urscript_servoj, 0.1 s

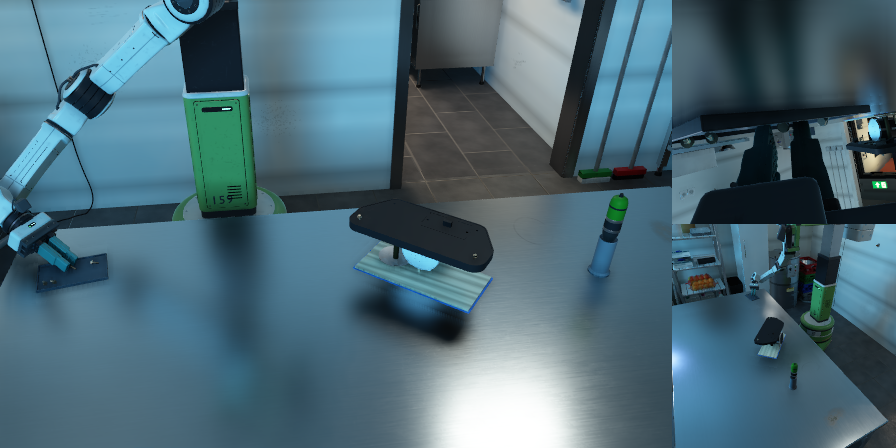R joints 109 52 -107 48 -57 84 -128, 567 -331 21, 44 73 -53, -85 52 0, 13. Torso joints 498. Base. Camera 1736 107 844, -83 12 -55, 14 99 0
servoj([1.9020, 0.8996, -1.8605, 0.8373, -1.0010, 1.4604, -2.2408])
rq_move(219)
set_torso([0.498])
set_base([0.000, 0.000, 0.0000])

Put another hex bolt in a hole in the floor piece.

servoj([1.9025, 0.8994, -1.8621, 0.8381, -1.0038, 1.4574, -2.2396])
rq_move(228)
